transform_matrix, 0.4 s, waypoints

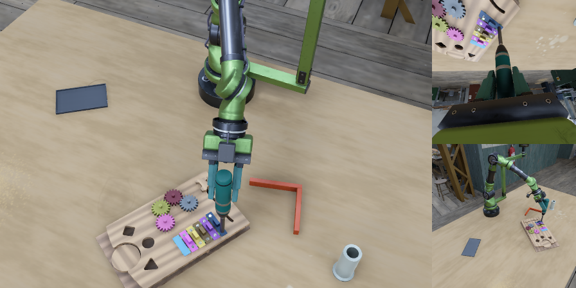R 456 192 190, 57 17 -80, -30 95 -2, 37. Camera 936 397 993, -57 -26 -78, -42 91 0
matrix: -0.761 -0.303 0.574 0.456 -0.253 0.953 0.168 0.192 -0.598 -0.017 -0.802 0.190; gripper: 0.037

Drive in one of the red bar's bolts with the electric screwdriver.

matrix: -0.767 -0.300 0.567 0.457 -0.252 0.954 0.164 0.192 -0.590 -0.017 -0.807 0.191; gripper: 0.000
